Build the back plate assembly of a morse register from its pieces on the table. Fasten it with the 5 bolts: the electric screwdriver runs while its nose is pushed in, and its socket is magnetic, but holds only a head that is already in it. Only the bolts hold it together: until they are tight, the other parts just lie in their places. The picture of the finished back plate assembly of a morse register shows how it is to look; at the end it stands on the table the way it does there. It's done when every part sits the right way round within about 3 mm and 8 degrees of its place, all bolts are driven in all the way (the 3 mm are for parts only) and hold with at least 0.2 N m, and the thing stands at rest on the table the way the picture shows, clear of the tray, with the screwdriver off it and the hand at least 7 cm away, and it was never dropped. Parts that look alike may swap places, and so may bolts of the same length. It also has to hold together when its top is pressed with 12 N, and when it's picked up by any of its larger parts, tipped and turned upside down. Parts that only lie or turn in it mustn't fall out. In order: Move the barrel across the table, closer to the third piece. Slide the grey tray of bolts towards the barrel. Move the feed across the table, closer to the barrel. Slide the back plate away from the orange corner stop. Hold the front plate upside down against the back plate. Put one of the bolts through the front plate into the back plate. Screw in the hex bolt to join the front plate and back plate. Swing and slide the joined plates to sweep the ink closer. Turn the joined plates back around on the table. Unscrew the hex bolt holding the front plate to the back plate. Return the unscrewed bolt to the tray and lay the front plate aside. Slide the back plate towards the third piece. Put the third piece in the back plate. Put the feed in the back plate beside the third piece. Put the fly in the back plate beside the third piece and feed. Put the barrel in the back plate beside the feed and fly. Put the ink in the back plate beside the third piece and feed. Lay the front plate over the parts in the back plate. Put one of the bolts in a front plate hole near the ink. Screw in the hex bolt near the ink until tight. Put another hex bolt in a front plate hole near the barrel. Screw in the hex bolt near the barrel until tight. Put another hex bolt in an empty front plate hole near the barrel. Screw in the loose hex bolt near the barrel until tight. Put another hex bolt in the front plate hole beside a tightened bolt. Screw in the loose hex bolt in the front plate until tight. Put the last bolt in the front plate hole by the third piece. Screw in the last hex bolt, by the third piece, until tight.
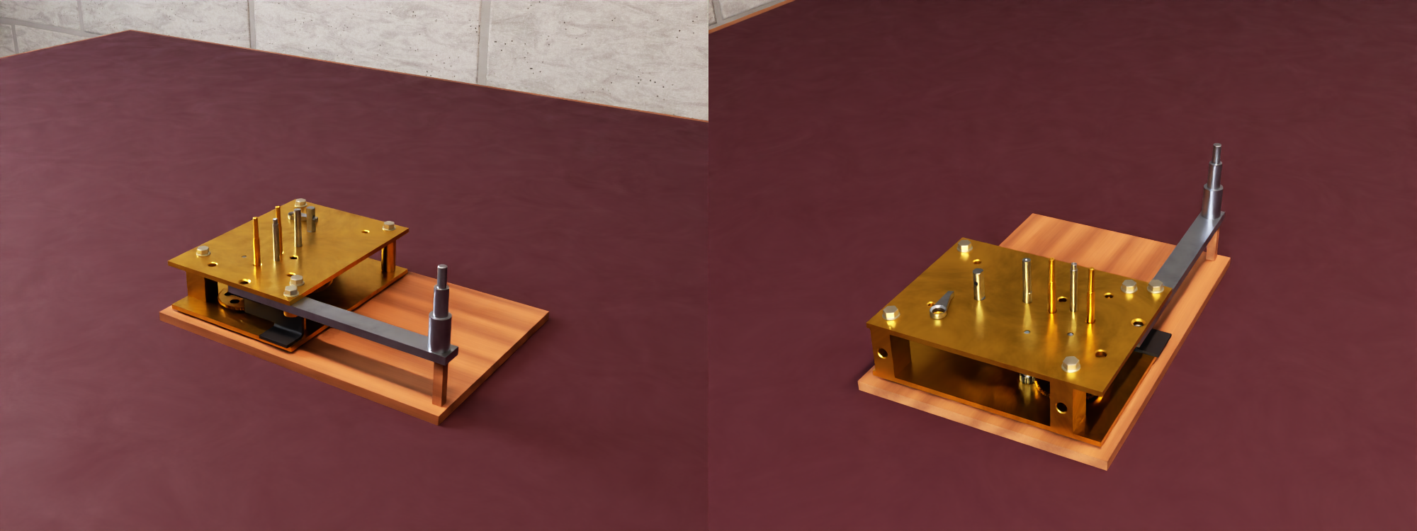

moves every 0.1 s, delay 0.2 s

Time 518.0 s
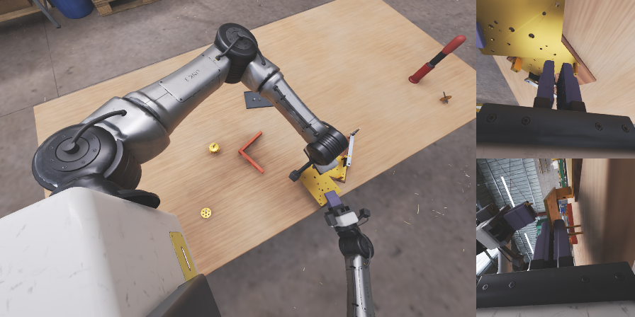C568 R578663284469500595500600500003e563633170 L566649306524596512457499590008e494579351 E562568

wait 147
L501502500
L504510502e503502497
L506518503
L506521503
L504520502
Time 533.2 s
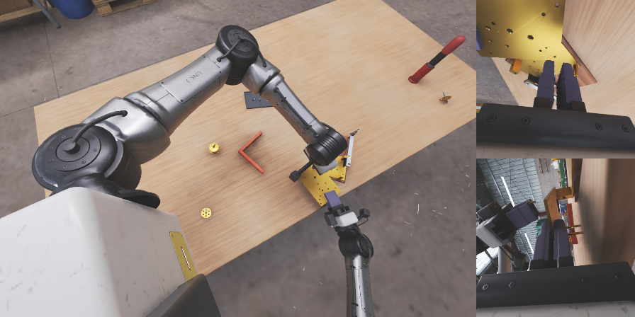C568 R578663284469500595500600500003e563633171 L567652307524596512457499590008e495580351 E562568

L502515501
L500510500
L500504500
L500501500
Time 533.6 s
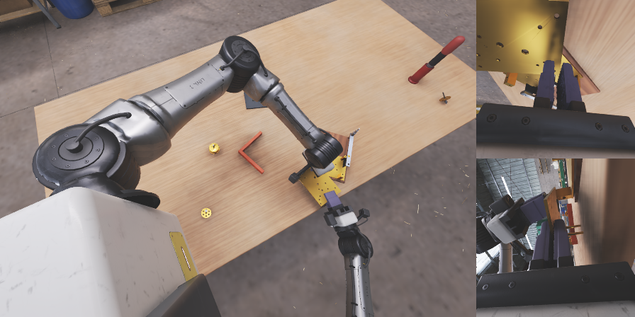C568 R578663284469500595500600500003e563633171 L568660308524596512457499590008e496585349 E562568

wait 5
L501501500
L501502500
L500503500
L500503500
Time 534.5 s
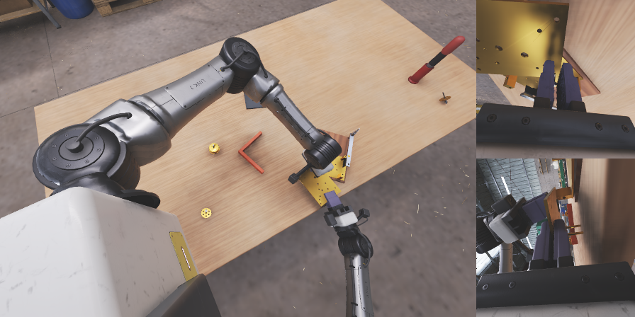C568 R578663284469500595500600500003e563633171 L568661308524596512457499590008e496585348 E562568

L500503500
hold
hold
hold
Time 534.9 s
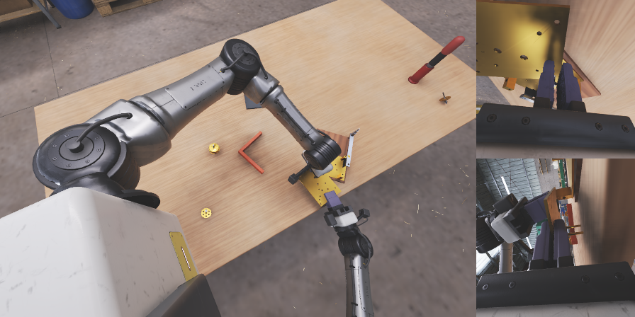C568 R578663284469500595500600500003e563633171 L568662308524596512457499590008e496586348 E562568

hold
hold
hold
hold
L500501500500500500515
L500501500500500500506
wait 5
L500498500
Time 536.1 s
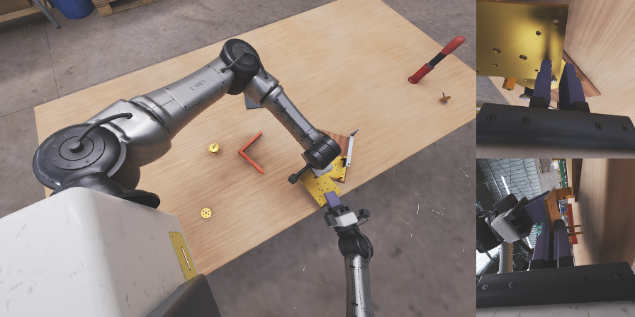C568 R579663284469500595500600500003e563633171 L568662308524596512457499590014e496586348 E562568

L500494500500500500518
L500490500
L499488500
L498485499e499489504
L496481498
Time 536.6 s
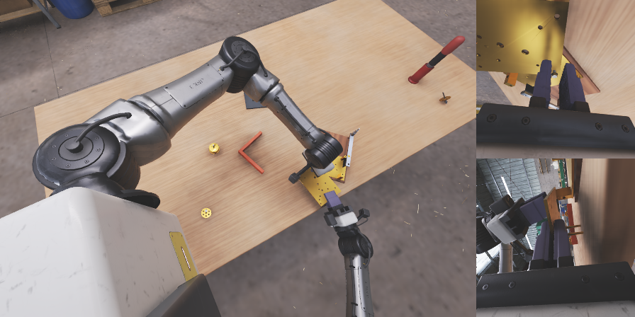C568 R578663284469500595500600500003e563633171 L568659308524596512457499590014e496585349 E562568

L495481498
L496485499
L498492499
L499497500
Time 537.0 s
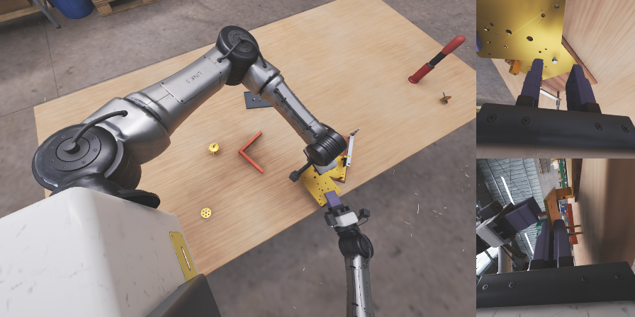C568 R579663284469500595500600500003e563633171 L566651307524596512457500590032e495580350 E562568

hold
hold
hold
hold
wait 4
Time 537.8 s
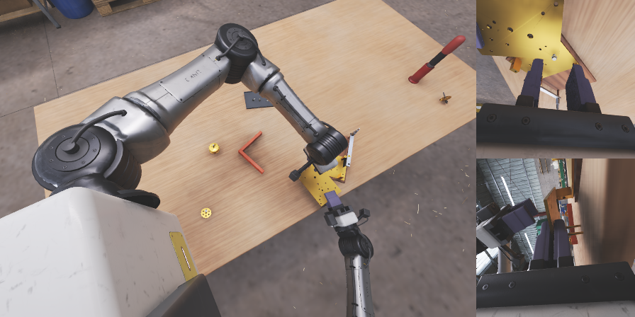C568 R578663284469500595500600500003e563633171 L566650307524596512457499590032e494579351 E562568

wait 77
R500500501
hold
R499500501
hold
hold
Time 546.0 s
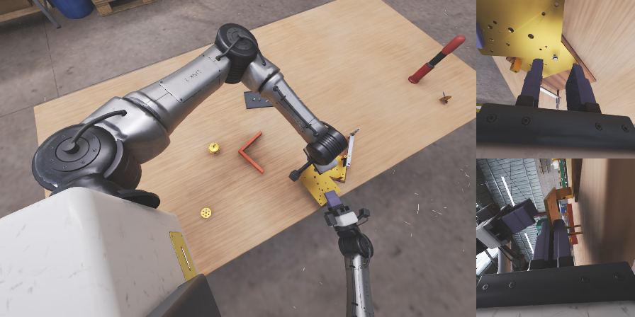C568 R578663284469500595500600500003e563633171 L566650307524596512457499590032e494579351 E562568

R500500501
hold
hold
hold
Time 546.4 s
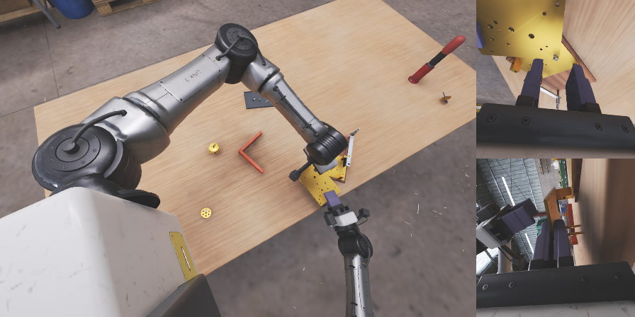C568 R578663285469500595500600500003e562633171 L566650307524596512457499590032e494579351 E562568

hold
hold
hold
hold
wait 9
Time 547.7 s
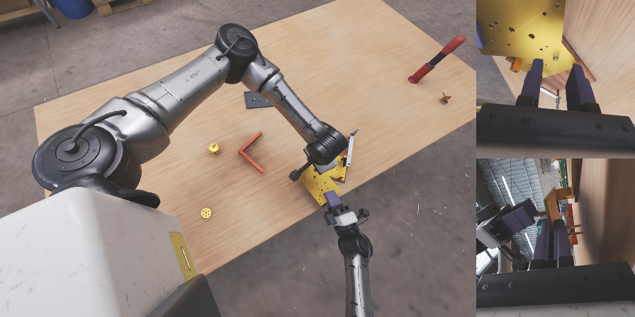C568 R578663285469500595500600500003e562633171 L566650307524596512457499590032e494579351 E562568

hold
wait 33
L501501500500502501484
L504506501499513506500
L508511503499527511500
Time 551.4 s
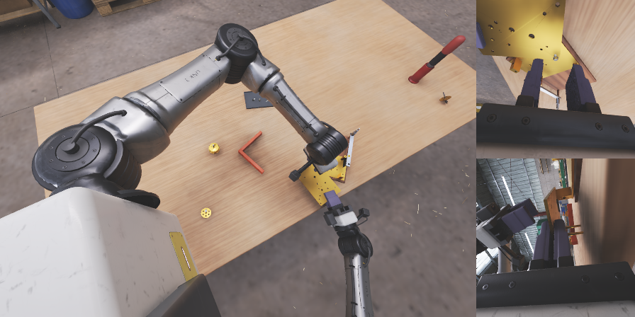C568 R578663285469500595500600500003e562633171 L566650307524596512457499590032e494579351 E562568

L510516506499536515500
L511518506498539516500
L508515505498531513500e517503486
L504511503499520508500
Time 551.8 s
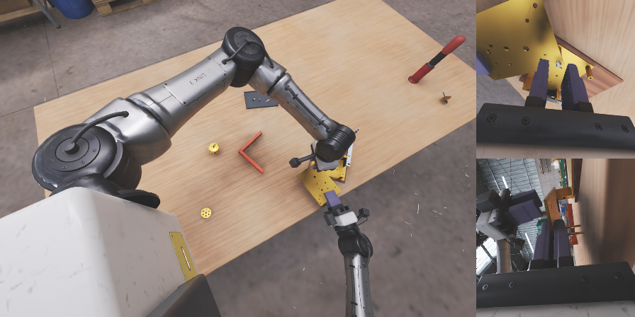C568 R578663285469500595500600500003e562633171 L569655308510599503497497600016e498579348 E562568

L502510502500510503500
L501509500
L500506500
hold
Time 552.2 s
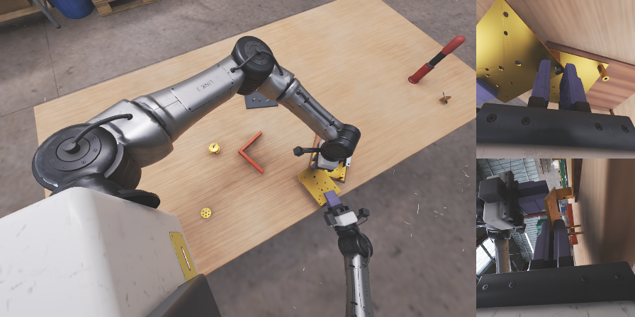C568 R578663285469500595500600500003e562633171 L571660309500600500523500597016e503581344 E562568

hold
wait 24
L500499501
L500498500
L500498500
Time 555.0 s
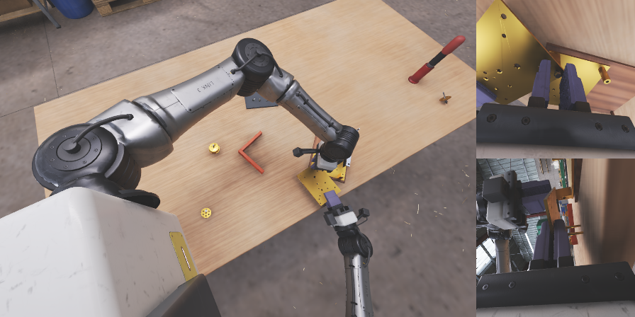C568 R578663285469500595500600500003e562633171 L571661309500600500523500597016e504582343 E562568

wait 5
L500500500500500500496
hold
L500501500500501501496
L500501500500515501505
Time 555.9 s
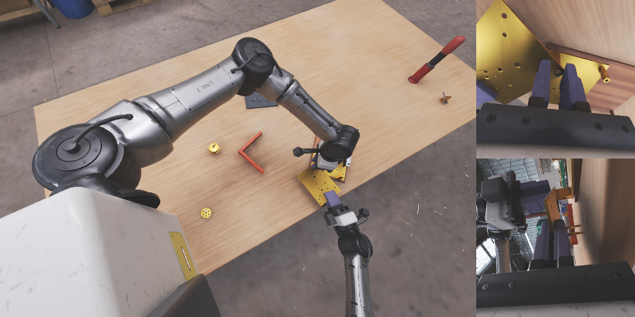C568 R578663285469500595500600500003e562633171 L571661309500600500523500597016e503582343 E562568

L500501500500535500505
L500501500500548500500e502496500
L500500500500551500500
L500500500500551500505
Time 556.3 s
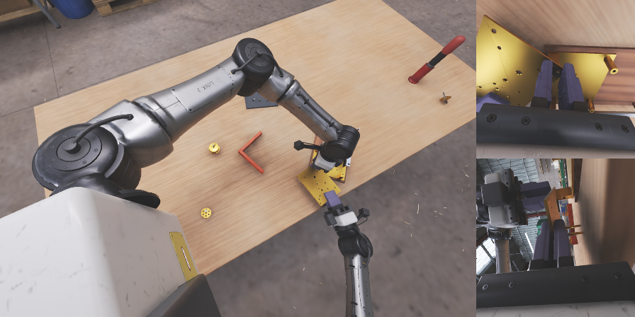C568 R578663285469500595500600500003e562633171 L570661310500600500554500584012e504582343 E562568

L500500500500552500505e501496500
L500500500500552500500
L500500500500552500505
L500500501500551500500e501496499
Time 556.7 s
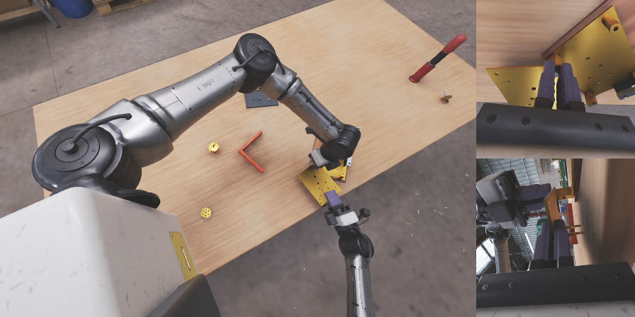C568 R578662285469500595500600500003e563632171 L570660310500600501597500523007e504579343 E562568

L500500501500551500500
L500500501500551500500
L500500501500551500500e501498500
L500500501500552500505
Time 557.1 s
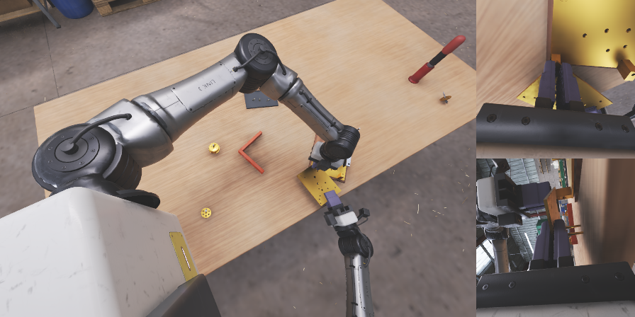C568 R578663285469500595500600500003e563633171 L570661310500600500586500450006e505579343 E562568

L500501501500552500500
L500501501500551499500e501497500
L500501501500551499515
L500500501500537500506
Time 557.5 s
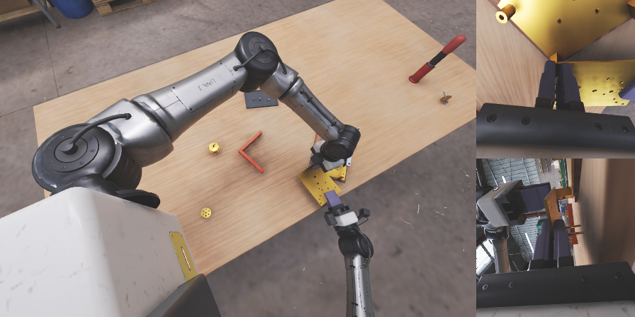C568 R578663284469500595500600500003e563633171 L571661310500600500528500404006e505578343 E562568

L500500500500516500500
hold
L500500500
hold
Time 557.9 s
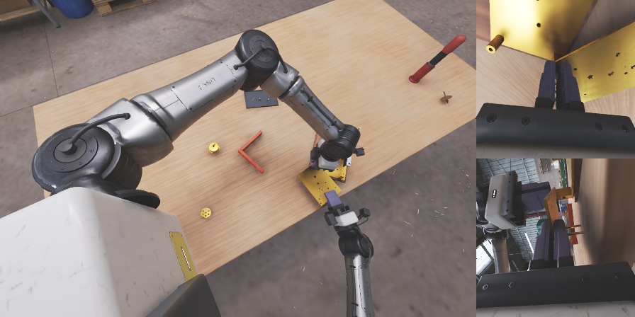C568 R578662284469500595500600500003e563633171 L571660310500600499485499401007e505577343 E562568

hold
hold
hold
hold
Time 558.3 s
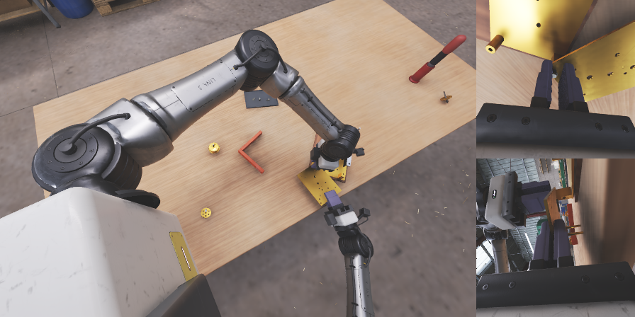C568 R578662285469500595500600500003e563633171 L571660310500600499485499401012e505577343 E562568

hold
hold
hold
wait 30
L500500500500495500503
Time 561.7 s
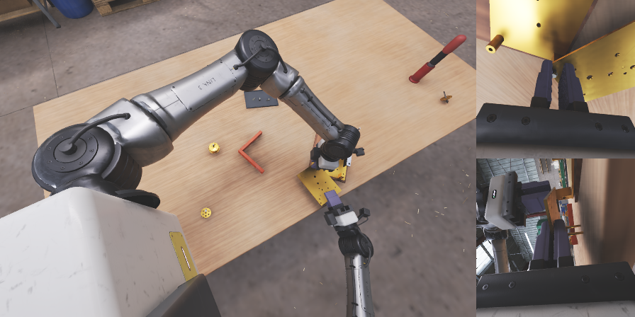C568 R578662285469500595500600500003e563633171 L571660310500600499486499401012e505577343 E562568

L500500500500476500500
L500500500500456500500e501499499
L500499500500447500500
L501499500500446500500
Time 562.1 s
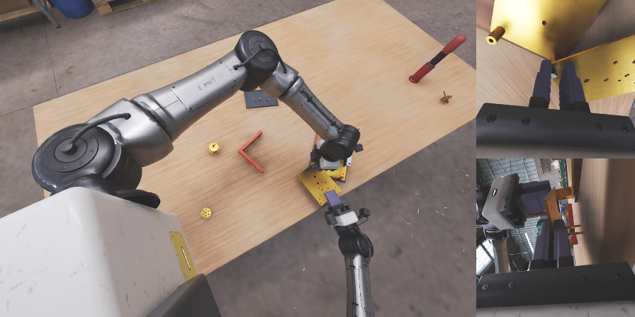C568 R578662285469500595500600500003e563633171 L571660310500600499509499400015e505578343 E562568

R500500500 L500500501500446500500
L500500501500446501500e500501500
L500500500500446500500
L501500499500447500500
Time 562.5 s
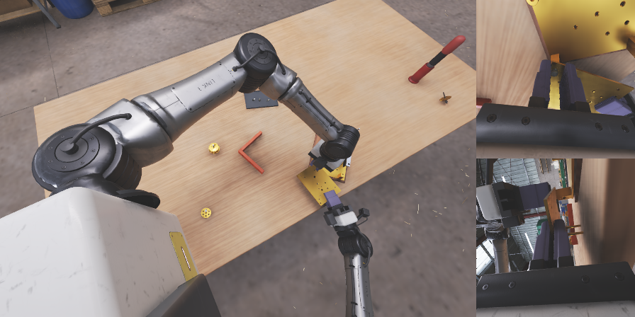C568 R578663285469500595500600500003e562633171 L570661311501600500578500437015e505579343 E562568

L500500499500447500500e500501500
L499501500500446500500
L500500500500446500500
L500500500500446500500e499502500
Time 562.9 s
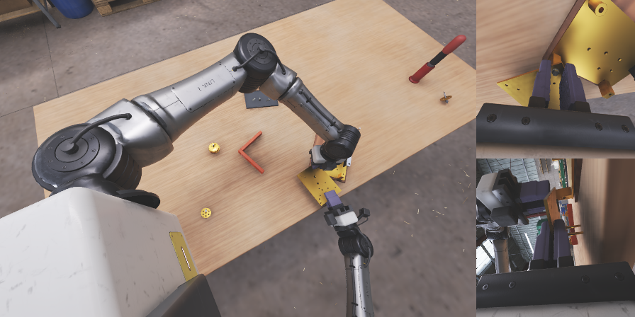C568 R578662285469500595500600500003e563633171 L570660310500600500599500512015e505579343 E562568

L500500500500446500500
L500500500500446500500
L500500500500446500500e499502500
L500500500500446500500
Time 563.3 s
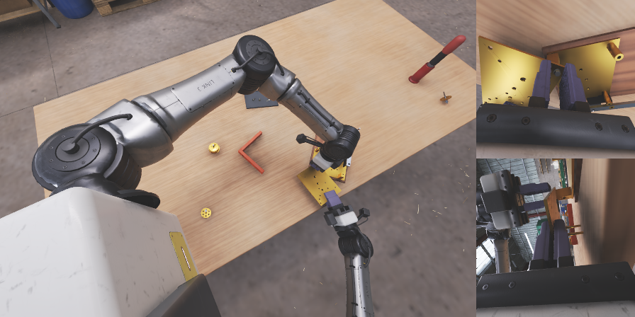C568 R578663285469500595500600500003e563633171 L570661310500600501561499580015e504581343 E562568

L501500500500446500500
L500501500500451500496e499503500
L500500500500470500500
L500499500499490500496
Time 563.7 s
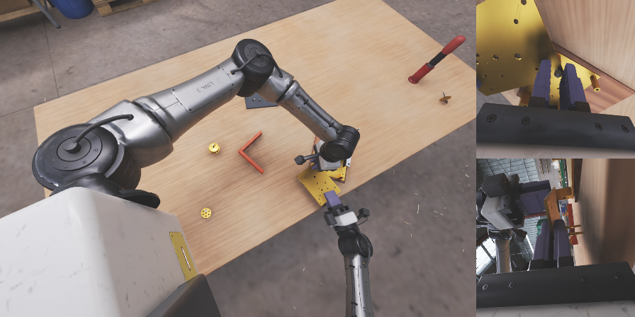C568 R578663285469500595500600500003e562633171 L571661309500600501486499599015e503583343 E562568

L500500500500499500505
L500500501500500500500
L500500500500500500497
hold
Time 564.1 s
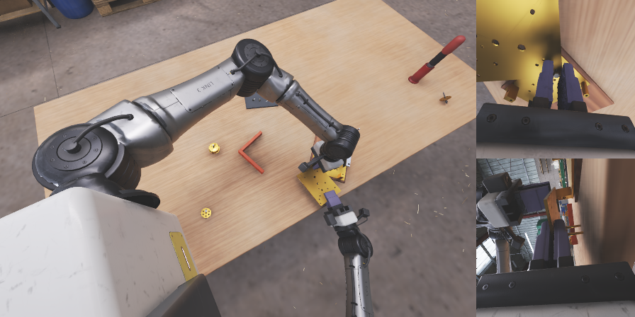C568 R578663285469500595500600500003e562633171 L571661309499600501469499595010e503583343 E562568

L500500500500500500497
hold
hold
L500500500500505500500
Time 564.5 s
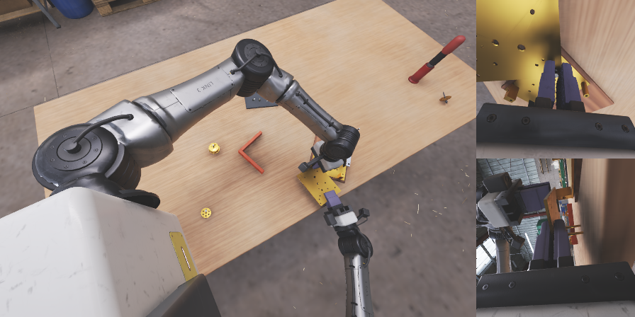C568 R578663285469500595500600500003e562633171 L571661309499600500469500595006e503583343 E562568

L500501500500525500500
L501501500500544500500e502497499
L501501500500553500500
L500501500500554500500
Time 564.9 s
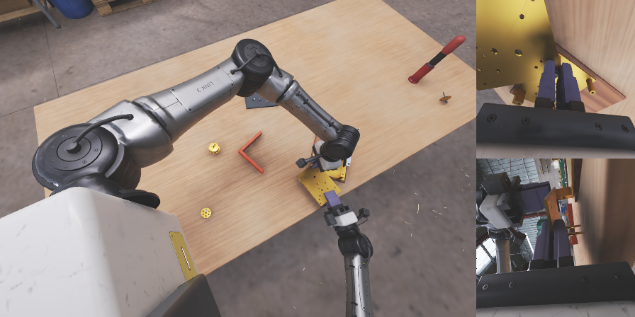C568 R578663284469500595500600500003e562633171 L571661309500600500493500600006e503583343 E562568

L500501500500554500500e502496500
L500501500500554500500
L500501500500554500500
L500500500500554500500e501497499
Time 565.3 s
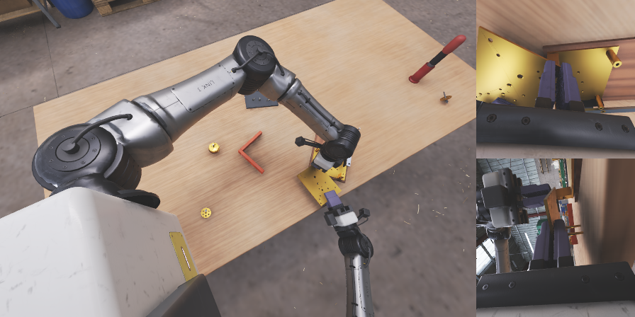C568 R578662284469500595500600500003e563632171 L570660310500600500566500575006e504580343 E562568

L500500500500554500500
L500500500500554500500e502496499
L500500500500554500500
L500500500500554500500
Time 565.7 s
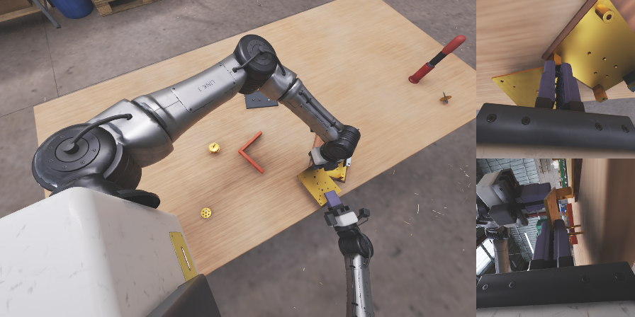C568 R578663284469500595500600500003e563633171 L570661310500600500600500505006e505580343 E562568

L500500500500554500500e501497500
L500500500500555500500
L500500500500554500500e501496500
L500500501499554500500
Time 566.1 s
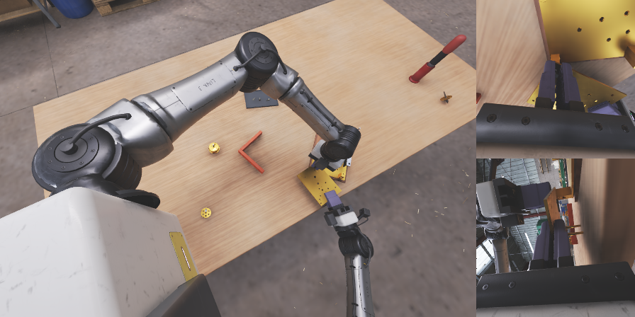C568 R578662284469500595500600500003e563633171 L571660310500600500573500431006e505578343 E562568

L500500501499554500500
L500500500500549500506e501497499
L500500500500530499500
hold
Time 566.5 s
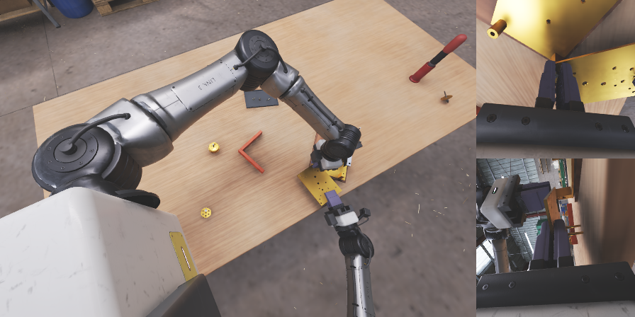C568 R578662284469500595500600500003e563633170 L571660310500600499502499400006e505577343 E562568

L500500500500501500500
hold
hold
hold
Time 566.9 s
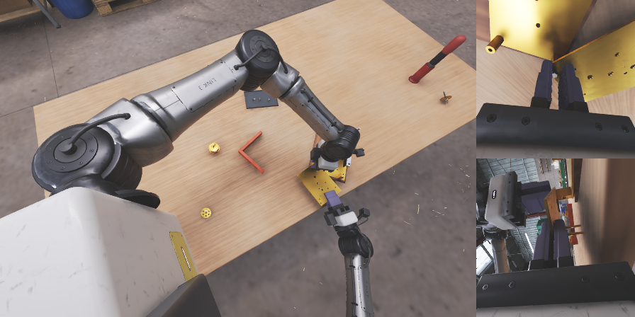C568 R578663285469500595500600500003e563633171 L571661310500600500485500401012e506577343 E562568

hold
hold
hold
hold
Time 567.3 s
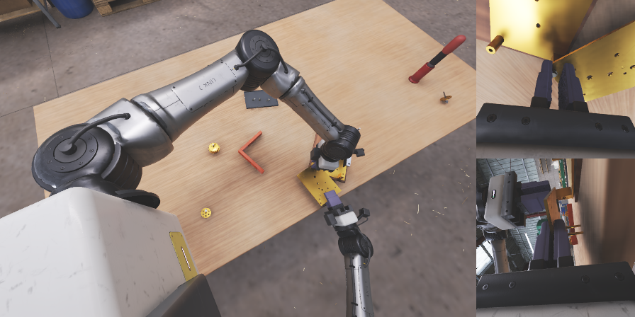C568 R578663285469500595500600500003e563633171 L571661310500600500485500401012e506577343 E562568

hold
hold
hold
hold
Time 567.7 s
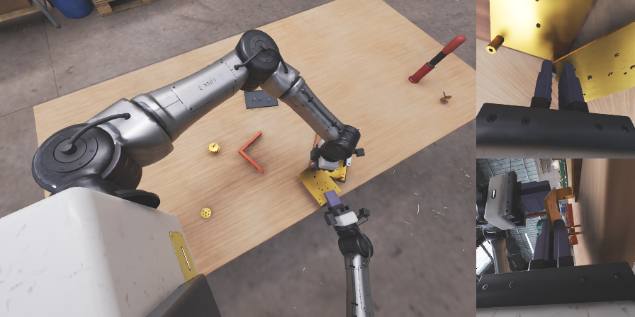C568 R578663285469500595500600500003e563633171 L571661310500600500485500401012e506577343 E562568

hold
hold
hold
hold
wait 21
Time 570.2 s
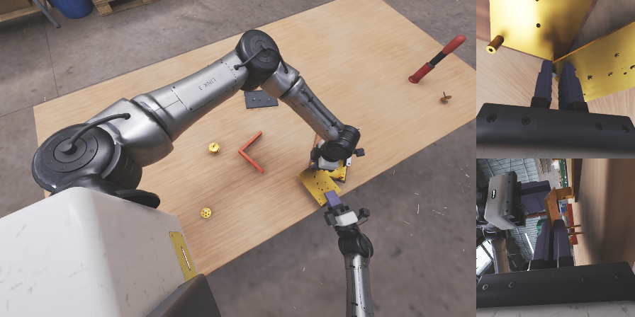C568 R578663285469500595500600500003e563633171 L571661310500600500485500401012e506577343 E562568

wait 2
L500500500500500500503
L500500500500487500500
L500500500500465500500
L500500501500451500500e499501500
L500500501500447500500
L500499500500447500500
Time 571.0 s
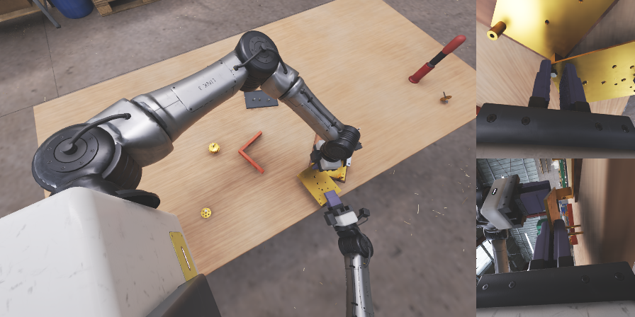C568 R578663285469500595500600500003e563633171 L571661310500600500518500402015e505578343 E562568

L500500500500447500500e500501501
L500500500500447500500
L501500500500447500500
L500500500500447500500e499501500
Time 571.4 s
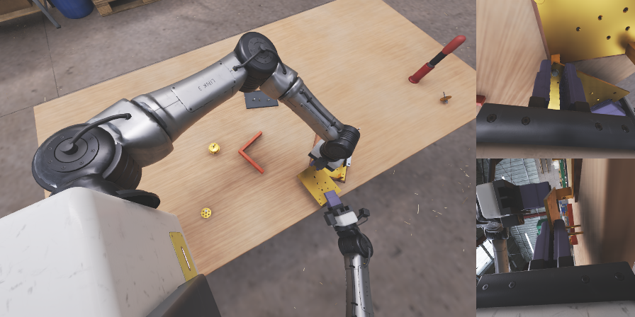C568 R578662285469500595500600500003e563632171 L570660310500600500582500443015e505578343 E562568

L500500500500447500500
L500500499500446500500
L500501499500446500500e499503500
L500501500500447500500
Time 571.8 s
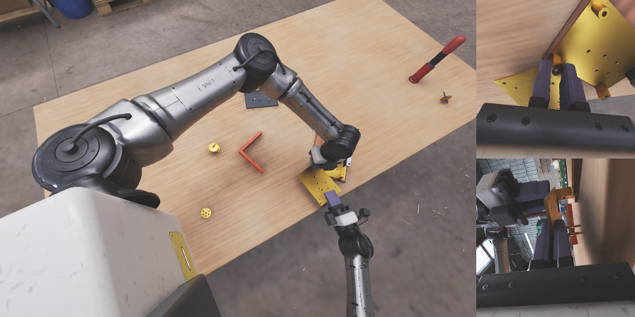C568 R578663285469500595500600500003e563633171 L570660310500600500598500518015e505579343 E562568

L500499501500447500500
L500500501500447500500e499501501
L500500500500447500496
L500500499500461500500
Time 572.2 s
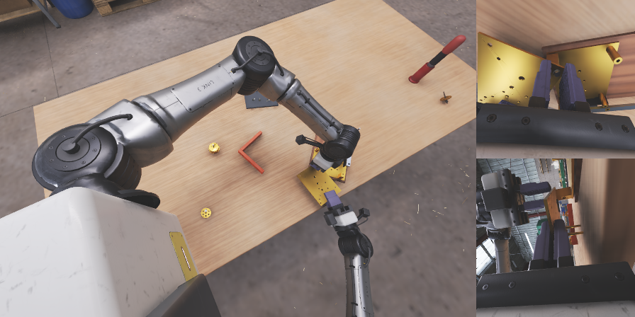C568 R578663285469500595500600500003e563633171 L570660310500600501556500583015e504581343 E562568

L500499500500482500496
L500500500500496500505
hold
L500500500500500500497
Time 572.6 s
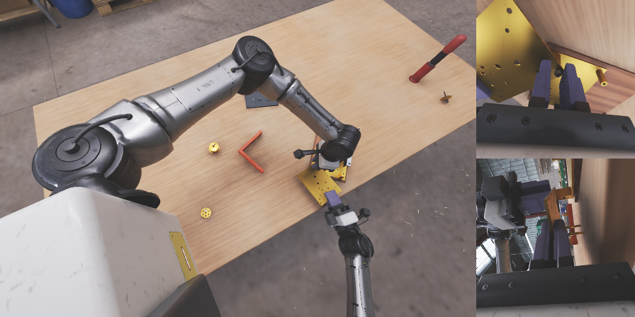C568 R578662285469500595500600500003e563633171 L571660309500600501514499599012e504581343 E562568

hold
L500500500500500500497
hold
hold
